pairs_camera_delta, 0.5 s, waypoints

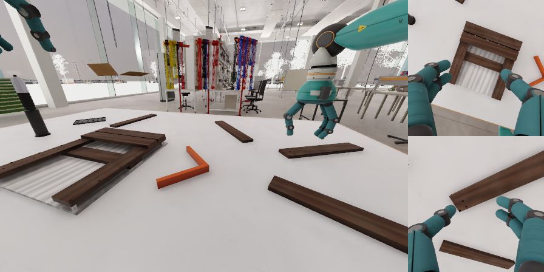R 311 -13 419, 1 93 36, 98 7 -19, 64, tips 0 -41 145, 12 40 146, -12 40 146. L -369 -187 274, 0 68 73, 100 0 1, 80, tips 0 49 146, 12 -48 147, -12 -48 147. Base. Head 0 22. Camera 222, 0 -93 -37

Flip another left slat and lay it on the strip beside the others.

R: position x=+49 y=+1 z=+9 rotation rx=-0.1 ry=+50.1 rz=+19.5 grip=+1 thumb thumb_x=+0 thumb_y=+0 thumb_z=+0 index index_x=+0 index_y=+0 index_z=+0 middle middle_x=+0 middle_y=+0 middle_z=+0 | L: position x=+0 y=+0 z=+0 grip=+1 thumb thumb_x=+0 thumb_y=+0 thumb_z=+0 index index_x=+0 index_y=+0 index_z=+0 middle middle_x=+0 middle_y=+0 middle_z=+0 | base forward=+0 left=+0 turn_left=+0.0
